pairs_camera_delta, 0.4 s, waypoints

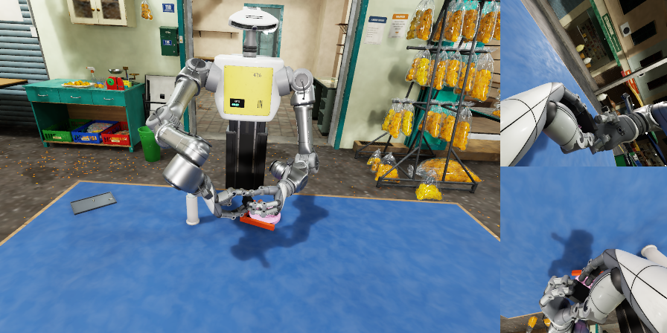R -18 109 847, 88 -4 48, -24 83 50, 42, tips 14 22 134, 25 80 136, 7 80 135, -11 43 71. L -2 107 853, -96 4 -28, -24 -59 77, 29, tips 15 -28 134, 25 -73 136, 7 -73 135, -11 -46 62. Base. Camera 628, 5 -90 -43

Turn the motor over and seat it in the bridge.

R: position x=+0 y=+0 z=+0 thumb thumb_x=+0 thumb_y=+0 thumb_z=+0 index index_x=+0 index_y=+0 index_z=+0 middle middle_x=+0 middle_y=+0 middle_z=+0 ring ring_x=+0 ring_y=+0 ring_z=+0 | L: position x=+0 y=+0 z=+0 grip=-15 thumb thumb_x=+0 thumb_y=-7 thumb_z=-2 index index_x=-1 index_y=+3 index_z=-1 middle middle_x=+0 middle_y=+4 middle_z=-1 ring ring_x=+0 ring_y=+1 ring_z=+1
